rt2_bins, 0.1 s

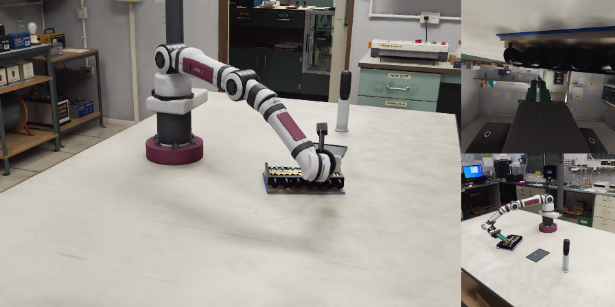R 466 -38 69, -2 97 -24, -100 -2 0, 6. Camera 661 -1350 532, -32 89 -33, 94 34 1

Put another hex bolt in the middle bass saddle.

0 121 127 123 128 128 128 254
